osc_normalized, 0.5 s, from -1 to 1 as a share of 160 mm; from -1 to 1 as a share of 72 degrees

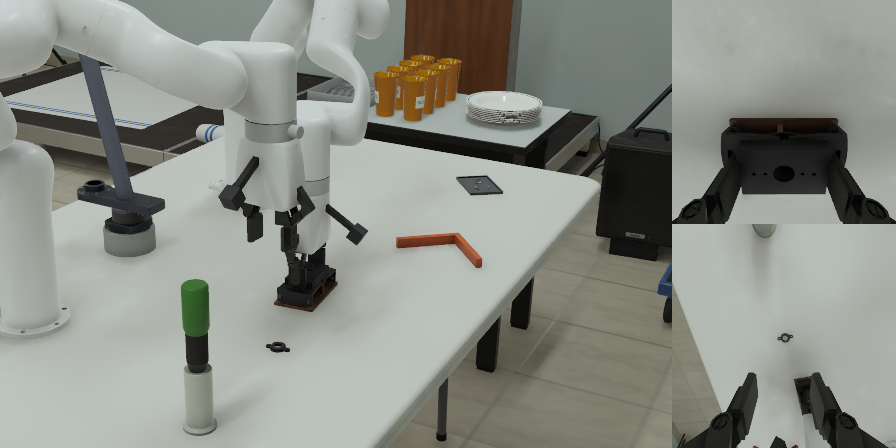R 464 -223 211, 0 0 -100, -100 9 0, 54. L 405 -8 50, 0 0 -100, 12 -99 0, 79. Camera 1199 -1410 786, -43 82 -37, 88 47 2

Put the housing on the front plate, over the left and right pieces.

[0.000, 0.000, 0.000, 0.000, 0.000, 0.000, -0.22, 0.002, -0.002, 0.000, -0.002, -0.001, 0.002, -0.57]
